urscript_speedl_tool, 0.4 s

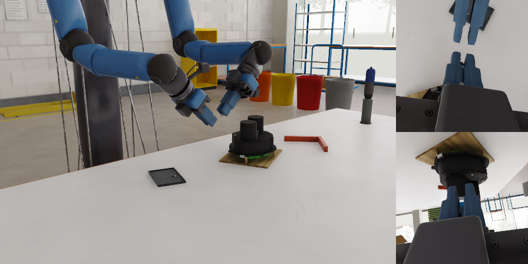R 30 241 1059, 54 70 46, -64 -1 77, 11. L 73 220 1094, -54 71 -45, -64 0 77, 6. Base. Camera 389, 0 25 97, 100 1 0

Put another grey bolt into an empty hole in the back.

speedl(in_tool([0.014, 0.001, -0.145, 0.00, 0.00, 0.00]), a=5) # right
rq_move(226) # right
speedl(in_tool([0.022, 0.001, -0.028, 0.00, 0.00, 0.00]), a=5) # left
rq_move(255) # left
set_base([0.000, 0.000, 0.000])
